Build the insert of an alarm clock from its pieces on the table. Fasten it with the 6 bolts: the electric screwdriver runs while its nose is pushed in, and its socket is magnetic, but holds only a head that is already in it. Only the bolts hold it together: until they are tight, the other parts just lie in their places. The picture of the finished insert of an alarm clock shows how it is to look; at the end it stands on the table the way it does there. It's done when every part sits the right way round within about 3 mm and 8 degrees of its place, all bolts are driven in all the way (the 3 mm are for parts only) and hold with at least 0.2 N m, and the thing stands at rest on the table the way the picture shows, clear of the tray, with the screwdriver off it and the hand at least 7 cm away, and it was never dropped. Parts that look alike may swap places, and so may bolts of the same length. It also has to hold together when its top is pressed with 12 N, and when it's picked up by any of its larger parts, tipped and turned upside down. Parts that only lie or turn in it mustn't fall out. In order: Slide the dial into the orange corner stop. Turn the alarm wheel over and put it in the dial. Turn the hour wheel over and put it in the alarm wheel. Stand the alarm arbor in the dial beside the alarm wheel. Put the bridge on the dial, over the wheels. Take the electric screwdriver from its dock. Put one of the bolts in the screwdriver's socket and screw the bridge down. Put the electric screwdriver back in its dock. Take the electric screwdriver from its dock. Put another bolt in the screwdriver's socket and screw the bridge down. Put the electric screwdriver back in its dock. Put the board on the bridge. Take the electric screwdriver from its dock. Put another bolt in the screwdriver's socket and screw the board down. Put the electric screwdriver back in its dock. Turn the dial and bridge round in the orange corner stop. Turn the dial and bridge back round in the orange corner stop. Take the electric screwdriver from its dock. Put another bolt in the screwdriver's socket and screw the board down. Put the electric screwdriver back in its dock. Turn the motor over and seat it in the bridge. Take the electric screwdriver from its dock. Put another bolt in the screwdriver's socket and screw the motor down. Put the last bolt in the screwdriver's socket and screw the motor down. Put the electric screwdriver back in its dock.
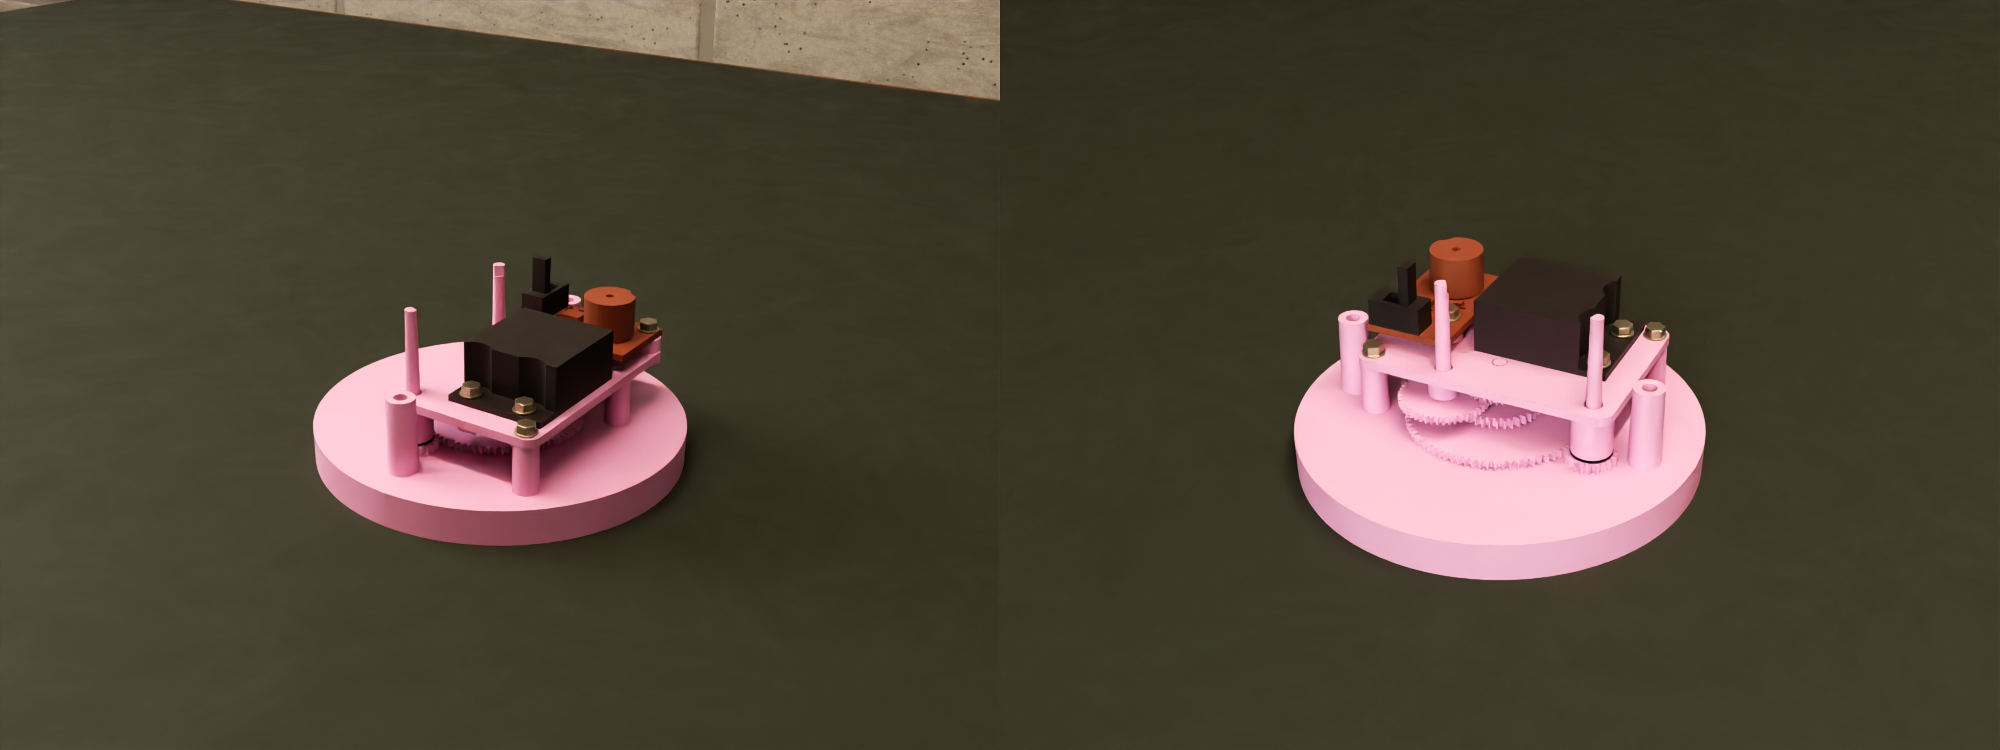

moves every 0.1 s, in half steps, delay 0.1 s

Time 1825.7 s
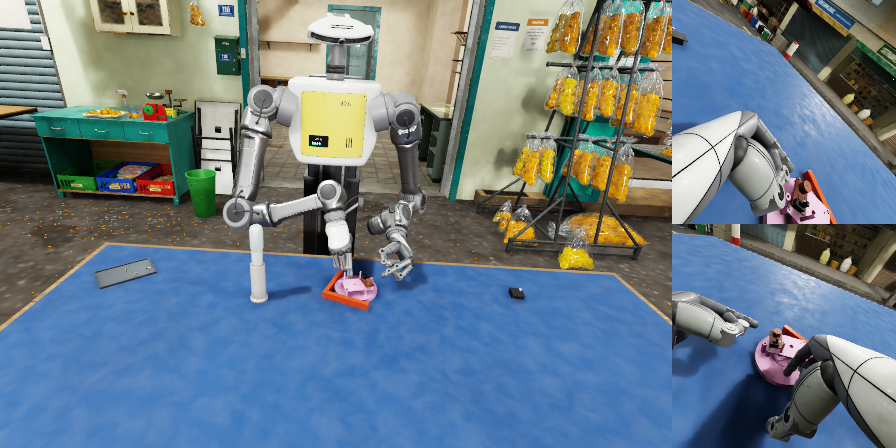C526 R516648490528596509497511401043t512510634i516591636m507547580r489544571e425629537 L541642472433534434426477563000t523452587i519449634m507453580r489457572e582635602

hold
hold
hold
Ri500504500
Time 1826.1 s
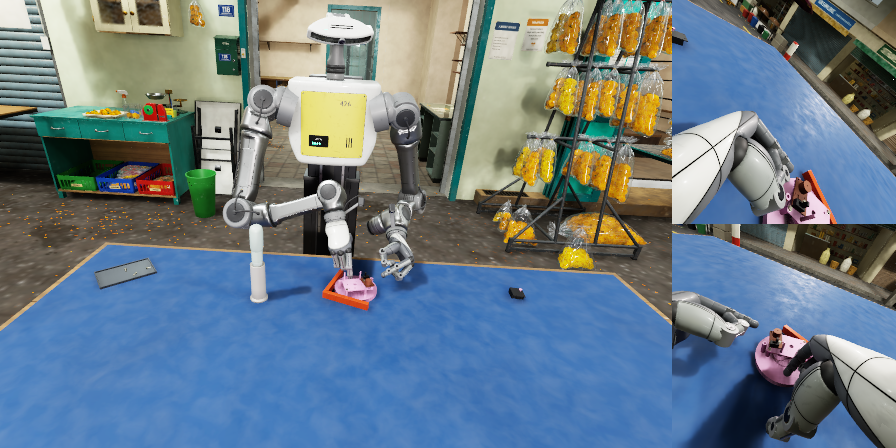C526 R516648490528596509497511401043t512510634i516592636m507547580r489544571e425629537 L541642472433534434426477563000t523452587i519449634m507453580r489457572e582635602

hold
hold
hold
hold
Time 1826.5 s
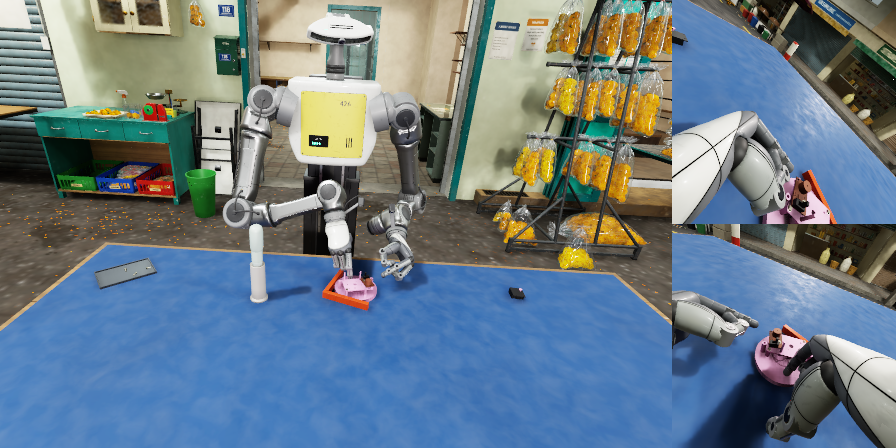C526 R516648490528596509496511401043t512510634i516592636m507547580r489544571e425629537 L541642472433534434426477563000t523452587i519449634m507453580r489457572e582635602

hold
hold
hold
hold
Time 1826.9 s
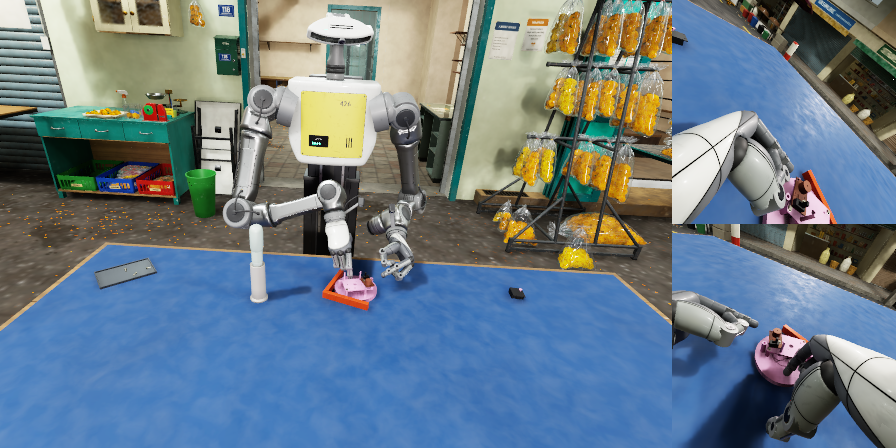C526 R516648490528596509496511401043t512510634i516592636m507547580r489544571e425629537 L541642472433534434426477563000t523452587i519449634m507453580r489457572e582635602

Ri499504500
hold
hold
hold
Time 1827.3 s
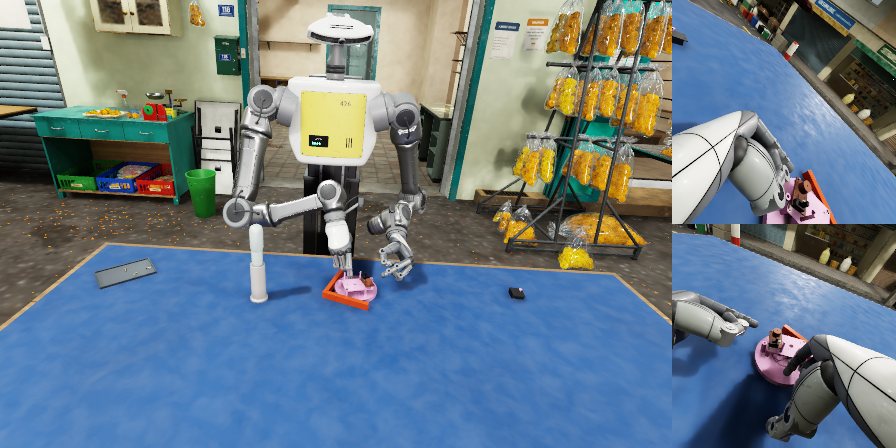C526 R516648490528596509496511401043t512510634i516592635m507547580r489544571e425629537 L541642472433534434426477563000t523452587i519449634m507453580r489457572e582635602

hold
hold
Ri499503500
hold
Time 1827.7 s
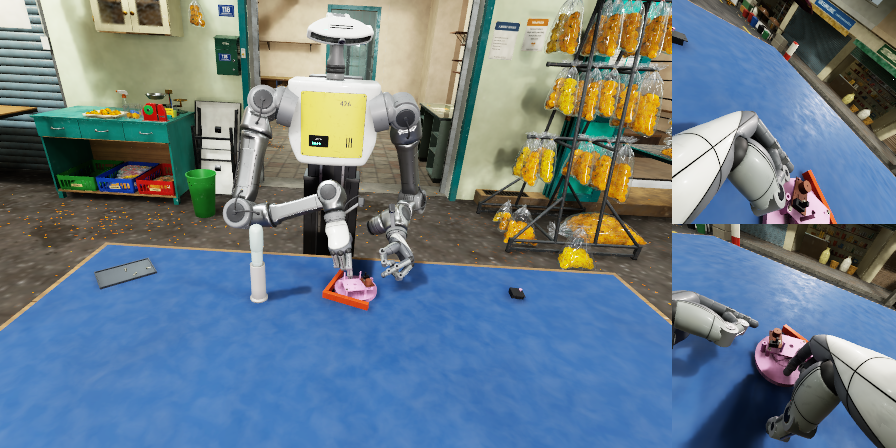C526 R516648490528596509496511401043t512510634i516592635m507547580r489544571e425629537 L541642472433534434426477563000t523452587i519449634m507453580r489457572e582635602

hold
hold
hold
hold
